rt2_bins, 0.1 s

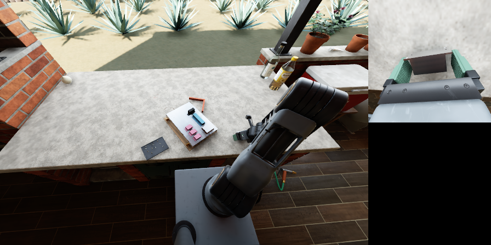R 379 -236 26, 38 7 -92, 16 -99 -1, 89. Base. Head -4 54. Camera 13 162 716, 59 -4 -81, -7 -100 0

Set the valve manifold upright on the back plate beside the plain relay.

0 129 128 128 129 117 128 15 128 128 128 128 128
